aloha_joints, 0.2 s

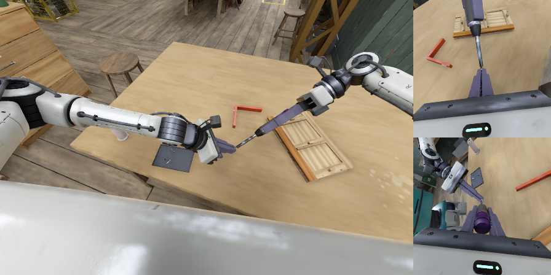R joints 73 47 -78 78 -53 84 -29, 457 -146 156, -31 68 -66, 70 -31 -64, 29. L joints 74 36 -104 119 42 -38 -143, 410 -42 70, 30 -62 -73, -90 -43 0, 2. Torso joints 348. Base. Camera 140 10 544, 54 8 -84, 14 -99 0
[1.286, 0.628, -1.808, 2.073, 0.726, -0.668, -2.499, 0.01, 1.267, 0.819, -1.359, 1.357, -0.919, 1.460, -0.513, 0.23, 0.348, 0.000, 0.000, 0.000]

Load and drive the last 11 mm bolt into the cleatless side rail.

[1.291, 0.619, -1.805, 2.068, 0.732, -0.671, -2.498, 0.00, 1.267, 0.820, -1.358, 1.356, -0.917, 1.461, -0.514, 0.00, 0.348, 0.000, 0.000, 0.000]
